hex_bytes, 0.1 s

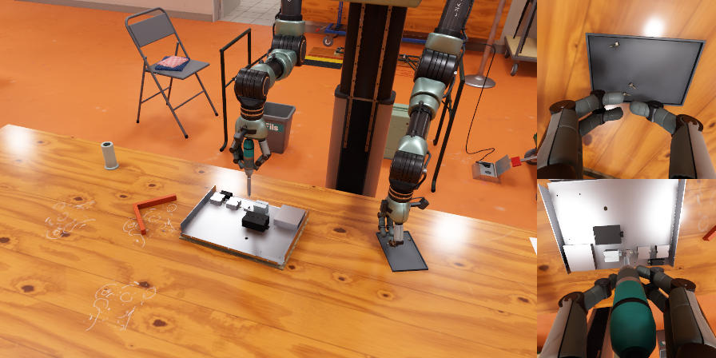R -41 649 1012, -4 100 -1, -92 -3 38, 19, tips 0 -18 145, 12 20 146, -12 16 146. L 340 798 872, -1 100 1, 10 1 -100, 7, tips 0 12 130, 12 -11 131, -12 -11 131. Base. Camera 827, 1 57 82, 100 -2 0

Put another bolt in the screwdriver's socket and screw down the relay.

803800814800800800F808008008008008008008008008008087FA80C7F880F84FF25800800800800800800800800800800800800
